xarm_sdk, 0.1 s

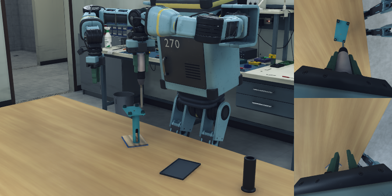R 365 -289 233, 0 0 -100, -87 -50 0, 24. L 380 41 332, 0 1 -100, -87 50 0, 32. Base. Camera 1469 1200 650, -67 -69 -27, -72 70 -1
right.set_servo_cartesian([365.5, -289.0, 232.7, -180.0, -0.1, -60.0])
right.set_gripper_position(186)
left.set_servo_cartesian([380.1, 41.0, 332.1, 179.7, 0.5, -119.7])
left.set_gripper_position(248)
base.move(0.0, 0.0, 0.0)

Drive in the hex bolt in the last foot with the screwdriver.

right.set_servo_cartesian([365.7, -289.1, 231.7, -180.1, 0.0, -59.9])
left.set_servo_cartesian([403.8, 33.4, 337.5, 179.7, 0.5, -119.6])
left.set_gripper_position(0)
base.move(-0.1, 0.1, 0.0)
